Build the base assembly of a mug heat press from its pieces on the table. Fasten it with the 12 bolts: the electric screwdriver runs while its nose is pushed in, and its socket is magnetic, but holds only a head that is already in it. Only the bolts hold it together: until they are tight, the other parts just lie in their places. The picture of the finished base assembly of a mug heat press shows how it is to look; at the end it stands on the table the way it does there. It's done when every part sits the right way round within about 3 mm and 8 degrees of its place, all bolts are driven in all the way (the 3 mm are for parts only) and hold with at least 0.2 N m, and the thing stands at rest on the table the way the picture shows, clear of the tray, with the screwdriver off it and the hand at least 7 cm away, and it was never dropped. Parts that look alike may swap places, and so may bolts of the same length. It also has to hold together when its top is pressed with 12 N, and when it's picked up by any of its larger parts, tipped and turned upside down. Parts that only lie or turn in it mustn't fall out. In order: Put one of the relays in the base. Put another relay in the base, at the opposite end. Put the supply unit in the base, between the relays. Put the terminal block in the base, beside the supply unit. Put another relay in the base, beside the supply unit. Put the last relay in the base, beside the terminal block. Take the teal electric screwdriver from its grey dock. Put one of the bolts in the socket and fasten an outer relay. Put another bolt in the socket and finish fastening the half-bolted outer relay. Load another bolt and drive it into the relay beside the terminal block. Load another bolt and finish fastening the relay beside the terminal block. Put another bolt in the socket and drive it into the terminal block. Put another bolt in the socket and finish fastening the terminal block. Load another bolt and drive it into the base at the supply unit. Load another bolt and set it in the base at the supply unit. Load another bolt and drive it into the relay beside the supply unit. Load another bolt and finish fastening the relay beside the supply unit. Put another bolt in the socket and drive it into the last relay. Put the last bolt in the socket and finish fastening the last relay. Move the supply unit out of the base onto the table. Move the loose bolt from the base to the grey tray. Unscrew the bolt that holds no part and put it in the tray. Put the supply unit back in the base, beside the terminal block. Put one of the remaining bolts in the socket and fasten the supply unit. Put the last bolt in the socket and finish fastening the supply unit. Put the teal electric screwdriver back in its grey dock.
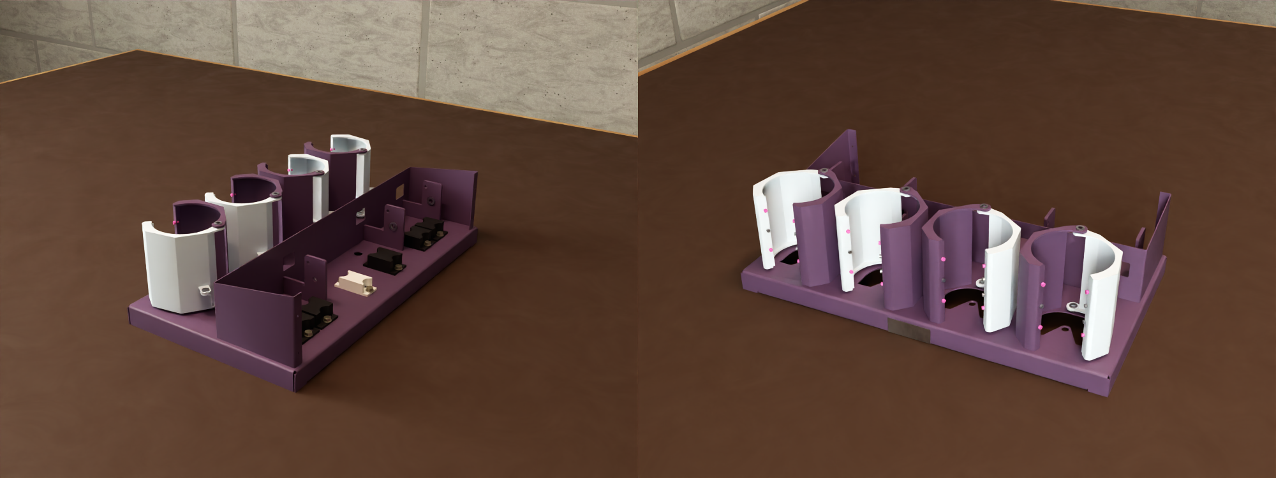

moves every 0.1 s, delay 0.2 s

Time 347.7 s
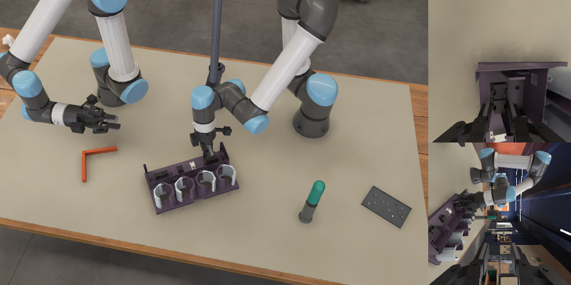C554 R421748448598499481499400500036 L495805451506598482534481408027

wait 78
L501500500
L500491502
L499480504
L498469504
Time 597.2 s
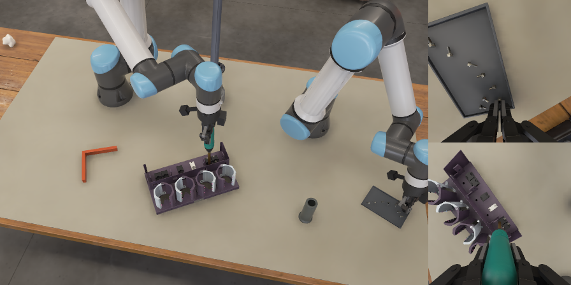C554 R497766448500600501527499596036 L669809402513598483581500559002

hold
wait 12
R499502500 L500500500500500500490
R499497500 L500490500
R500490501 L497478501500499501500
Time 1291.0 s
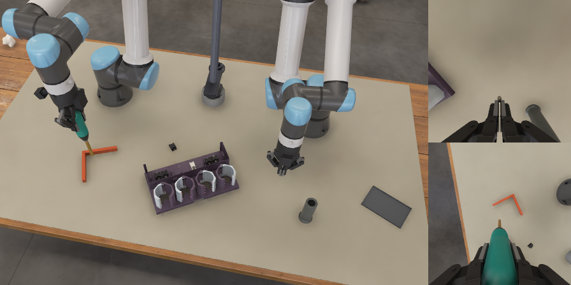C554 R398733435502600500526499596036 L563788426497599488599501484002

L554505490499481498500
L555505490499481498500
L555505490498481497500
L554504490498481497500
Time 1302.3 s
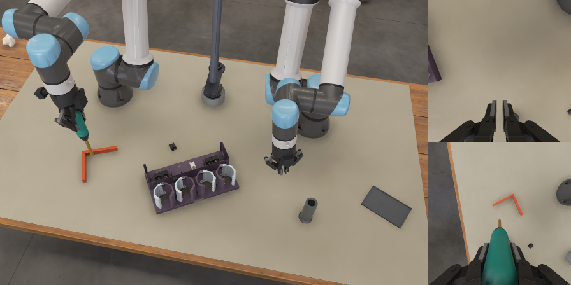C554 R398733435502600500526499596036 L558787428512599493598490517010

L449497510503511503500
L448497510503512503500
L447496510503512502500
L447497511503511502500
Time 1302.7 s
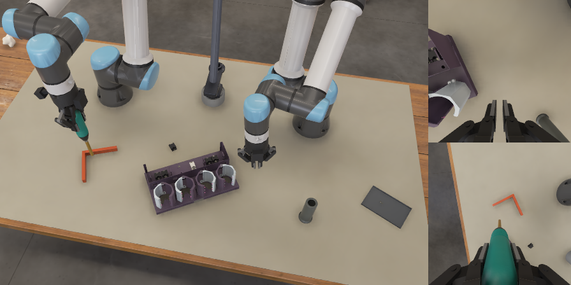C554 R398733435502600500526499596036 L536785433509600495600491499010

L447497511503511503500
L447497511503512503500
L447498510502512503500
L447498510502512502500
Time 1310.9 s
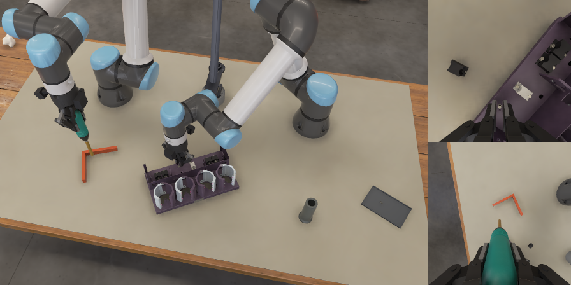C554 R398733435502600500526499596036 L470804446502600503584500445010

L500501499500518500500
L500500499500518500500
L501501499500518500500
L501501499500517500500
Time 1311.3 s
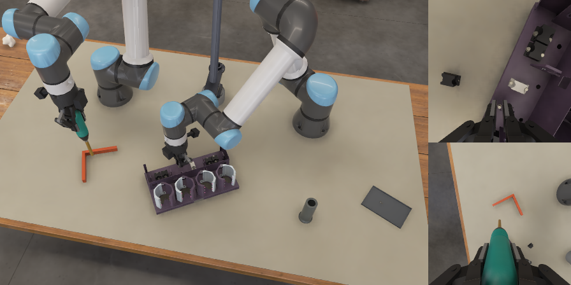C554 R398733435502600500526499596036 L470804446502600502567500426010

L501501500500513500500
L500501500500508500500
L500502500
hold
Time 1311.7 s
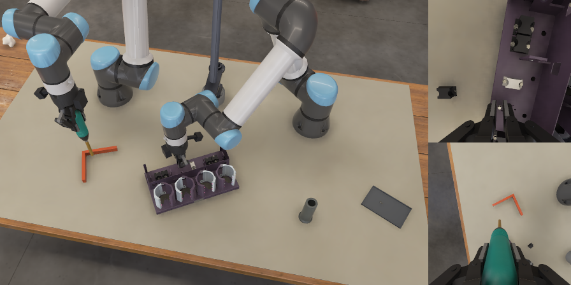C554 R398733435502600500526499596036 L470805446503600502549500413010

L500501500
L500501500
L500502500
hold
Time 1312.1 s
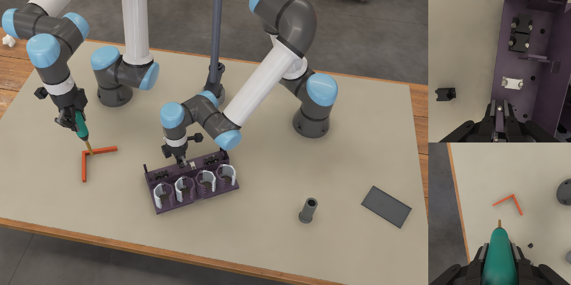C554 R398733435502600500526499596036 L470805446503600502547500412010

hold
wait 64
L500500500500500500503
L500500500500500500503
L500500500500500500495
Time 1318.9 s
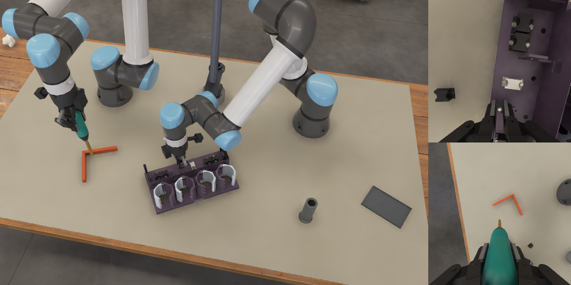C554 R398733435502600500526499596036 L470806446503600502547500412010

hold
hold
hold
hold
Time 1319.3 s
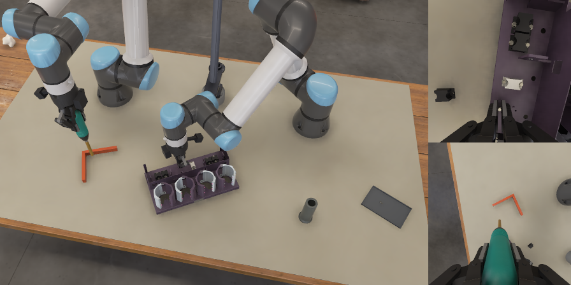C554 R398733435502600500526499596036 L470806446503600502547500412005

hold
hold
hold
hold
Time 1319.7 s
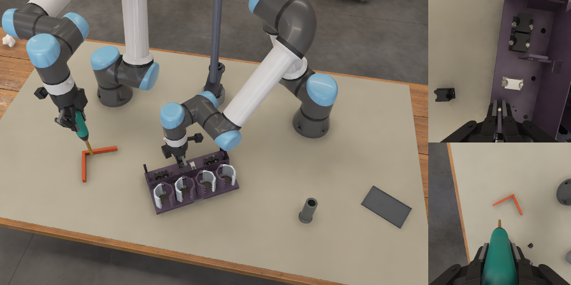C554 R398733435502600500526499596036 L470806446503600502547500412005

hold
hold
hold
hold
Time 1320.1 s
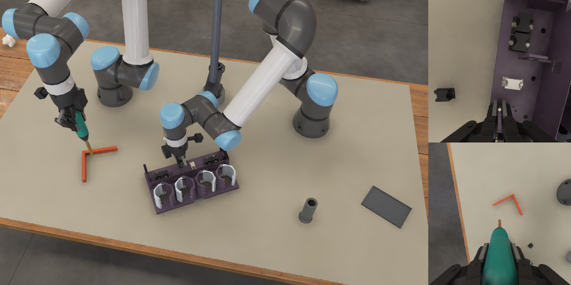C554 R398733435502600500526499596036 L470806446503600502547500412005

hold
hold
hold
hold
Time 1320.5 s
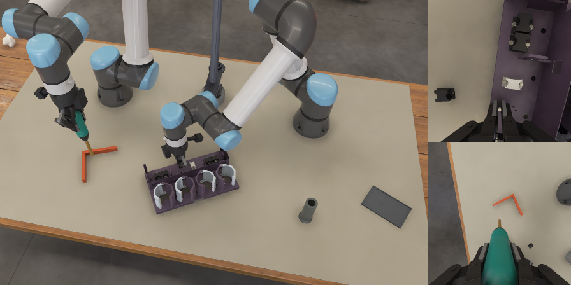C554 R398733435502600500526499596036 L470806446503600502547500412005

hold
hold
hold
hold
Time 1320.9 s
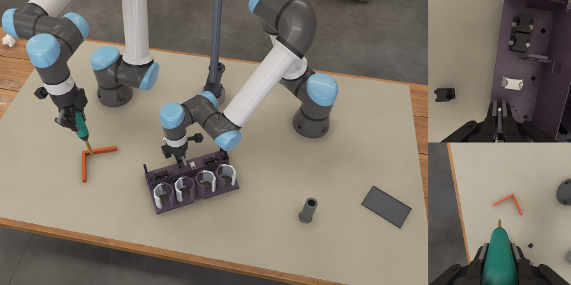C554 R398733435502600500526499596036 L470806446503600502547500412005

hold
hold
hold
hold
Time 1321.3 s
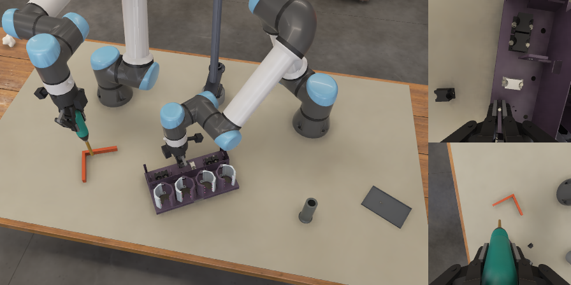C554 R398733435502600500526499596036 L470806446503600502547500412005

hold
hold
hold
hold
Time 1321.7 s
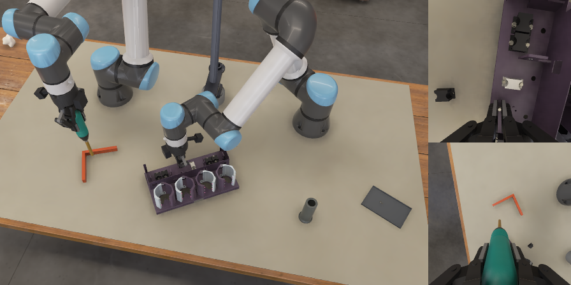C554 R398733435502600500526499596036 L470806446503600502547500412005

hold
hold
hold
hold
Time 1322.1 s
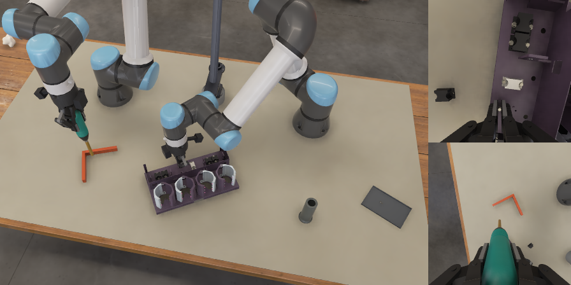C554 R398733435502600500526499596036 L470806446503600502547500412005

hold
hold
hold
hold
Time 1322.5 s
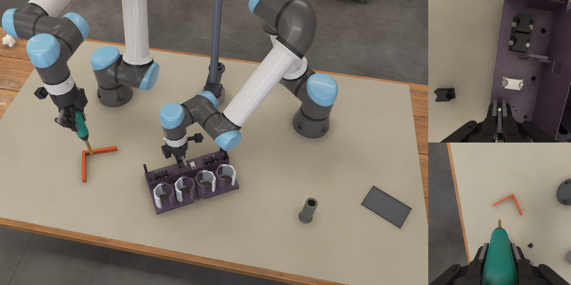C554 R398733435502600500526499596036 L470806446503600502547500412005

hold
hold
hold
hold
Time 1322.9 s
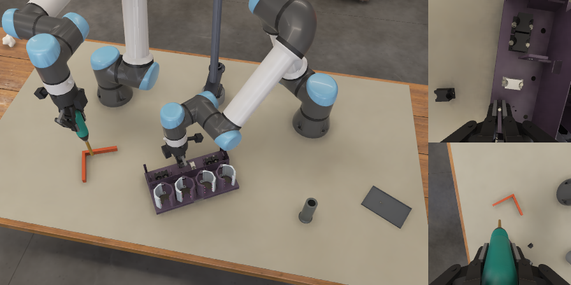C554 R398733435502600500526499596036 L470806446503600502547500412005

hold
hold
hold
hold
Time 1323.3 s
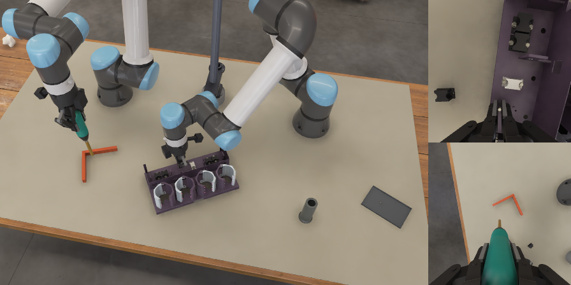C554 R398733435502600500526499596036 L470806446503600502547500412005

hold
hold
hold
hold
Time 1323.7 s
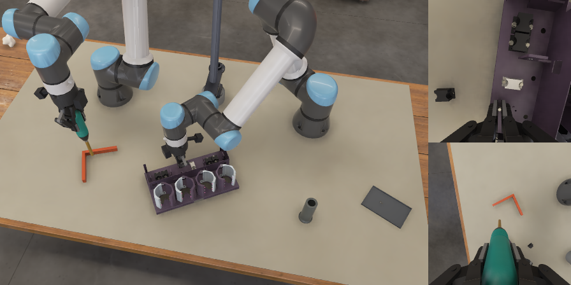C554 R398733435502600500526499596036 L470806446503600502547500412005

hold
hold
hold
hold
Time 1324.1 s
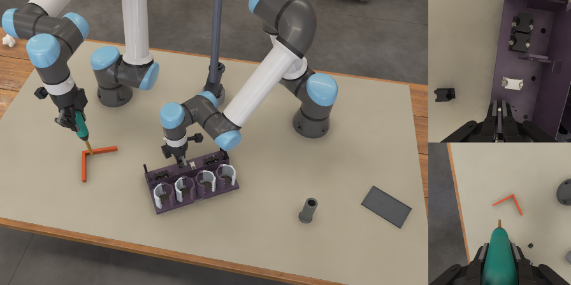C554 R398733435502600500526499596036 L470806446503600502547500412005

hold
hold
hold
hold
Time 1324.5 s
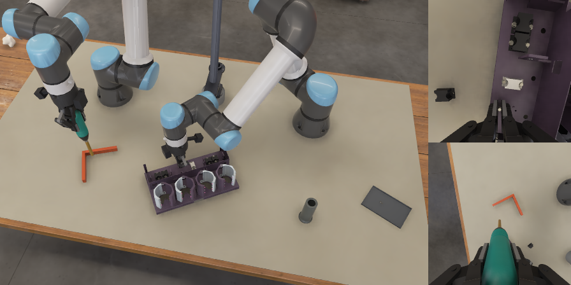C554 R398733435502600500526499596036 L470806446503600502547500412005

hold
hold
hold
hold
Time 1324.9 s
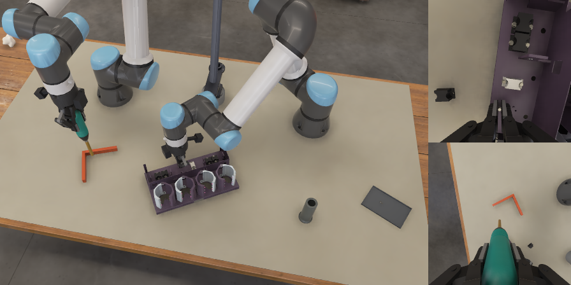C554 R398733435502600500526499596036 L470806446503600502547500412005

hold
hold
hold
hold
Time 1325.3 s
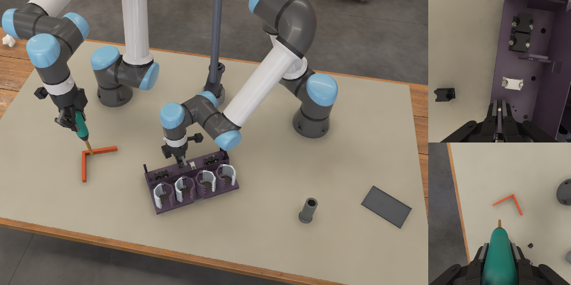C554 R398733435502600500526499596036 L470806446503600502547500412005

hold
hold
hold
hold
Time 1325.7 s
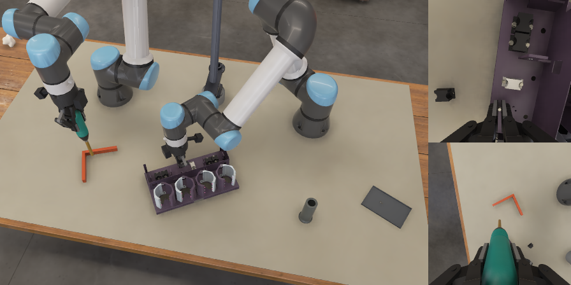C554 R398733435502600500526499596036 L470806446503600502547500412005

hold
hold
hold
hold
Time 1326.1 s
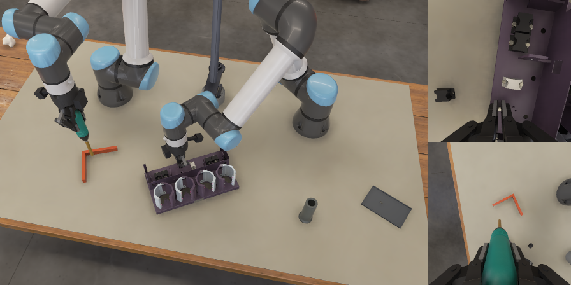C554 R398733435502600500526499596036 L470806446503600502547500412005

hold
hold
hold
hold
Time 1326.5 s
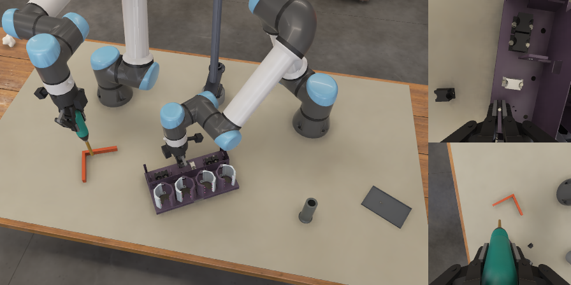C554 R398733435502600500526499596036 L470806446503600502547500412005

hold
hold
hold
hold
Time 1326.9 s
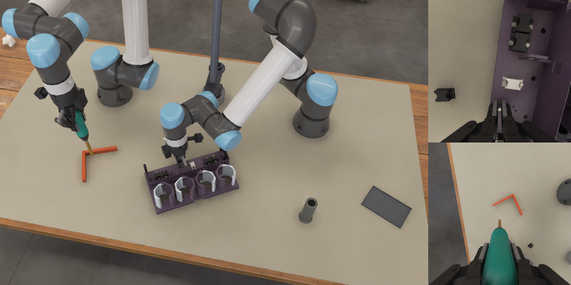C554 R398733435502600500526499596036 L470806446503600502547500412005

hold
hold
hold
hold
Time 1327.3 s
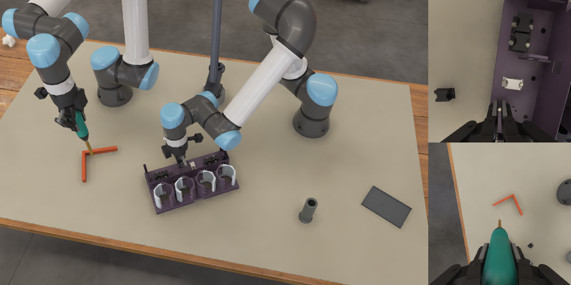C554 R398733435502600500526499596036 L470806446503600502547500412005

hold
hold
hold
hold
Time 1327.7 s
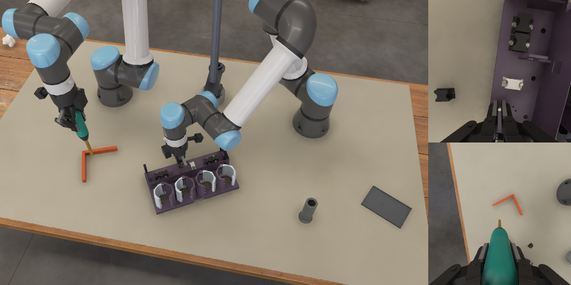C554 R398733435502600500526499596036 L470806446503600502547500412005

hold
hold
L500501500
hold
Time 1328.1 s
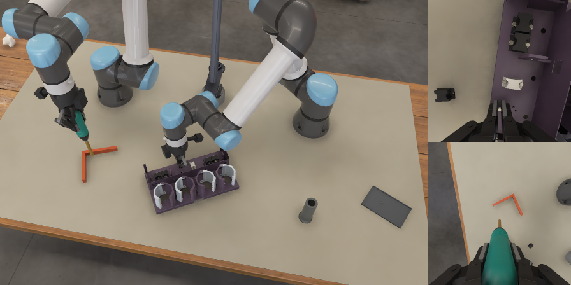C554 R398733435502600500526499596036 L470806446503600502547500412005

hold
hold
hold
hold
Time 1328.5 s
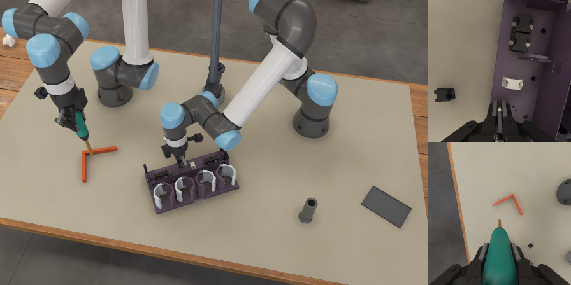C554 R398733435502600500526499596036 L470806446503600502547500412005

hold
hold
hold
hold
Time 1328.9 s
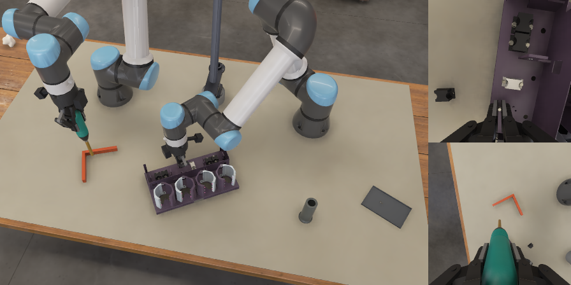C554 R398733435502600500526499596036 L470806446503600502547500412005

hold
hold
L500501500500500500497
hold
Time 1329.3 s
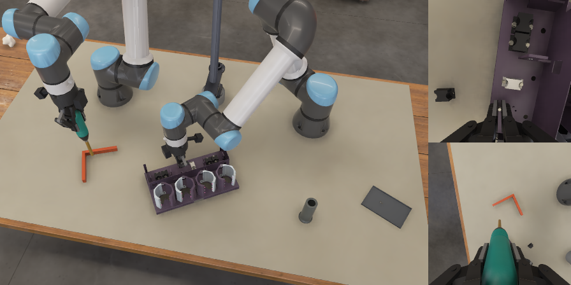C554 R398733435502600500526499596036 L470806446503600502547500412005

hold
hold
hold
hold
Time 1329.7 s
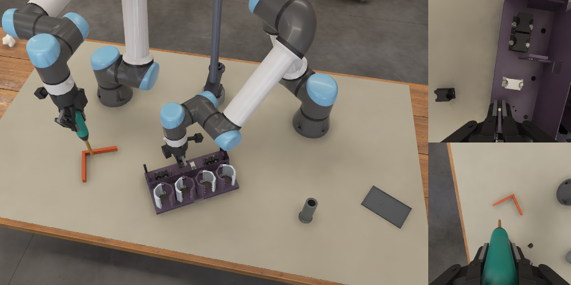C554 R398733435502600500526499596036 L470806446503600502547500412004

hold
hold
hold
hold
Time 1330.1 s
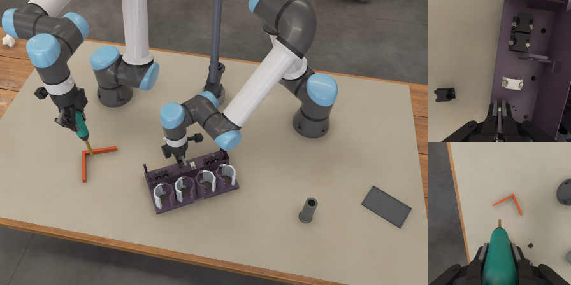C554 R398733435502600500526499596036 L470806446503600502547500412004

hold
hold
hold
hold
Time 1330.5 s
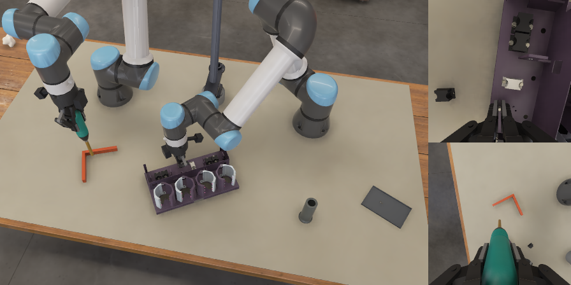C554 R398733435502600500526499596036 L470806446503600502547500412004

hold
hold
hold
hold
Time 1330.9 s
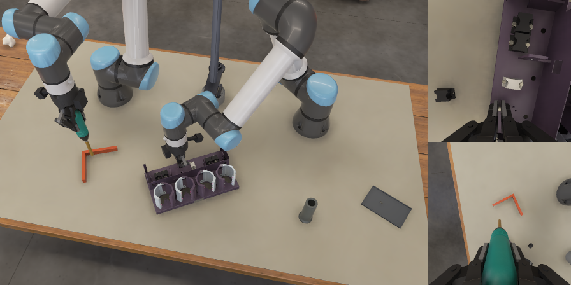C554 R398733435502600500526499596036 L470806446503600502547500412004

hold
hold
hold
hold
